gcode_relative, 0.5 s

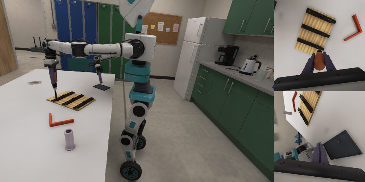R 402 -107 77, -44 59 -67, 22 -65 -72, 2. L 616 250 171, 1 0 -100, -31 95 0, 35. Base. Camera -106 1123 578, 11 -91 -40, -98 -16 11

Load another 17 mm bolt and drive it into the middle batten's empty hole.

T1 G91 G1 X0.7 Y11.2 Z10.6 A28.9 B-24.2 C6.3 S0.0
T2 G91 G1 X0.0 Y0.0 Z0.0 A0.0 B0.0 C0.0 S25.2
